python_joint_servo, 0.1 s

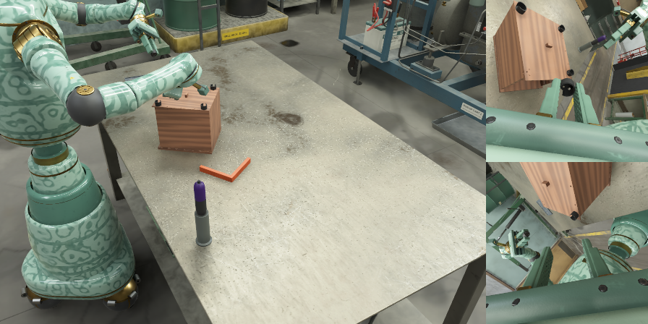R joints 38 81 -35 108 159 -84 66, 387 -293 1076, 0 81 -58, -47 -51 -72, 45. L joints 61 41 -60 110 118 -60 21, 437 12 1069, 0 -88 -48, -72 -33 61, 21. Torso joints 365. Base. Camera 7 -1523 1711, 37 71 -59, 88 -47 -1
right.servo_j([0.656, 1.418, -0.611, 1.887, 2.771, -1.474, 1.156])
right.gripper.move(0.045)
left.servo_j([1.063, 0.709, -1.046, 1.919, 2.062, -1.044, 0.360])
left.gripper.move(0.021)
torso.move(0.365)
base.move(0.000, 0.000, 0.000)

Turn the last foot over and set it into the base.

right.servo_j([0.640, 1.510, -0.599, 1.830, 2.779, -1.591, 1.021])
left.servo_j([1.169, 0.654, -1.130, 1.894, 1.981, -1.143, 0.446])
left.gripper.move(0.000)
